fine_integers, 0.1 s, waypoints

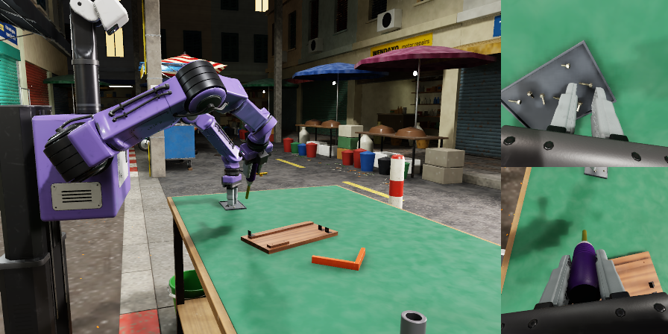R 520 126 999, 0 64 -77, 91 31 26, 32. L 519 555 790, 0 0 -100, -58 -82 0, 23. Base. Camera 268 -1093 1203, 20 97 -15, 98 -20 0
51965,12551,99929,-14431,-22199,-8098,3164,51876,55534,78958,29914,-9513,1,2251,0,0,0

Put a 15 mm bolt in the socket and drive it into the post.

51952,12498,100057,-14385,-22288,-7989,2165,52295,55789,80098,26178,-17321,3,2251,0,0,-1
